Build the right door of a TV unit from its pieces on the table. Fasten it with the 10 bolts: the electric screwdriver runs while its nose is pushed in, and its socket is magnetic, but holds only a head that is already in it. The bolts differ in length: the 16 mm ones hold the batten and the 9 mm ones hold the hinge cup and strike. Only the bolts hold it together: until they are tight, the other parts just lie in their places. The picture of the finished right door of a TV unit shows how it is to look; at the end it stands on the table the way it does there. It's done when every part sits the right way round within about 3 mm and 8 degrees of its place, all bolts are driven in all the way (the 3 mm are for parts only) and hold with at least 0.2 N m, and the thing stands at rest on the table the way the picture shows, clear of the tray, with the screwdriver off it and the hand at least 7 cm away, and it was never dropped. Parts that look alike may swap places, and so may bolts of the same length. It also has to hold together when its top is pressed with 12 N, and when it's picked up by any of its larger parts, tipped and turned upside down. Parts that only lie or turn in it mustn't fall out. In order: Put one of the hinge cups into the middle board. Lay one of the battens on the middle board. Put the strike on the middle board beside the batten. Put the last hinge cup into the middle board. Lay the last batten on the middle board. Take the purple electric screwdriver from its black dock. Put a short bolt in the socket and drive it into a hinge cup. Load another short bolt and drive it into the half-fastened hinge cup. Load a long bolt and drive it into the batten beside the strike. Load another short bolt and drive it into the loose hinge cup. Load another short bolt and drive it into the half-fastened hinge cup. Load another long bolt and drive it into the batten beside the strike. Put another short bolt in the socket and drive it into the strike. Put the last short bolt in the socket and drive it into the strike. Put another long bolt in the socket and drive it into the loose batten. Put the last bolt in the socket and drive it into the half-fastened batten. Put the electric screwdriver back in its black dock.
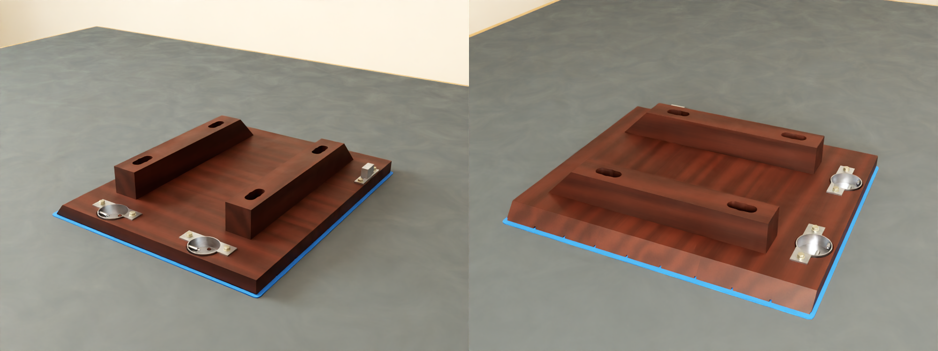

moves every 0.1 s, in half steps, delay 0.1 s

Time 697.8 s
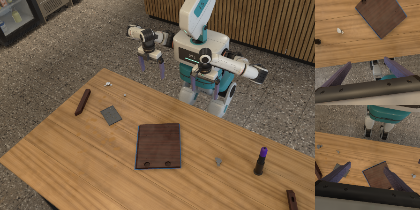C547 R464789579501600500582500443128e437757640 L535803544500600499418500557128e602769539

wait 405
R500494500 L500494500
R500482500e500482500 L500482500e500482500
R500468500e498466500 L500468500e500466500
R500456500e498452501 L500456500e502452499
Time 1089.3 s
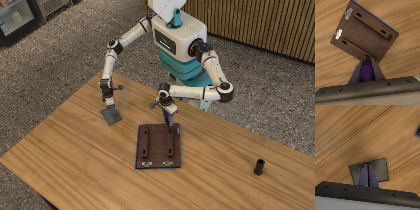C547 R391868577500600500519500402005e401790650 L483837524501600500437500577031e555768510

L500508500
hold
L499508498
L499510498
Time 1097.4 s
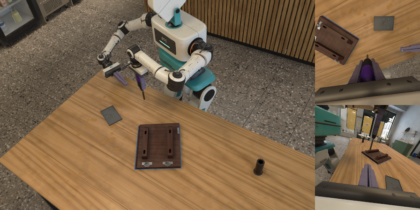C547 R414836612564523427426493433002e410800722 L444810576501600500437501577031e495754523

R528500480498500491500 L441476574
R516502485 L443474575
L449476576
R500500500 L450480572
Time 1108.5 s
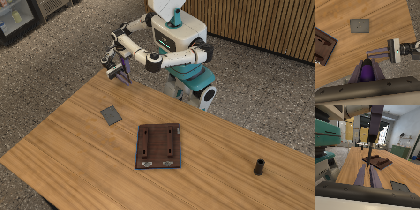C547 R420834610566513426425500434017e412803722 L420806611500600500437500577031e469750555

R469498527502500507500 L503458486
R463508508504496526500 L507476452500496500500
R461518482506492545500 L511500420500494500500
R464524460508488553500 L515514405502494499500e538508429
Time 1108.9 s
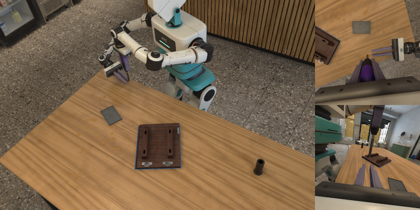C547 R413835613565523427427491432017e409800721 L421801604500600500435500576031e473747548

R469526451509486558500 L515516403500492498500
R470526445509482558500 L515518403498492500500
R470524445509478556500 L515518403498492500500
R471526448512476554500 L514516400500494500500
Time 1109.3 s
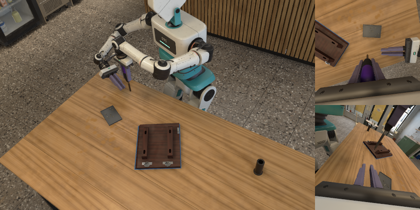C547 R407840604558550436442469424017e404799712 L424804585500600500432500573031e481749537

R471526448514476553500 L514514400500494500500
R470526447514472551500 L516514401500492500500
R468526447515468549500 L518516399498492500500
R471524448517466547500 L519518398498492500500
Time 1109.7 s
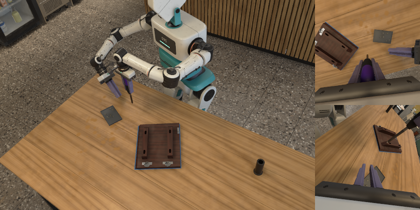C547 R401846592544576452474459412017e397797694 L428808563500600501428499569031e492753525

R473522448520466546496 L518518399500492500500
R471520450520464544500 L515516403500492500500
R467518451523462541500 L515514405498494500500
R465518450526460539506 L513514402498494500500
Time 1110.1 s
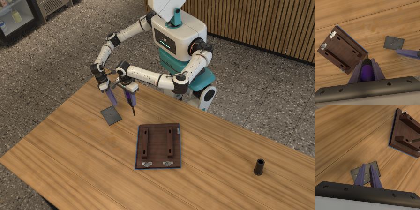C547 R395851580525593473512470405017e395791671 L432812541500600501424499565031e502756518

R466520453525462535500 L514516399500492500500
R472530462522470528500 L512518398500492500500
R479542474518478519500 L512518400498492500500
R488546489508490510500 L513518402498492500500
